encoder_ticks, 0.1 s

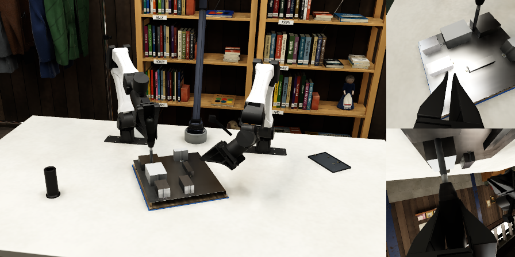R joints 31 -28 139 4 90 0, 358 -118 164, 78 47 -41, -52 85 1, 32. L joints 11 13 109 35 46 99, 413 79 128, 13 -73 -67, -96 7 -27, 10. Camera 1689 208 791, -91 -12 -40, -14 99 2
2405,1725,3634,2088,3072,2052,32,2173,2201,3293,2448,2572,3179,10

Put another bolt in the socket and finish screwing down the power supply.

2406,1725,3641,2080,3072,2051,22,2112,2189,3301,2462,2605,3167,10
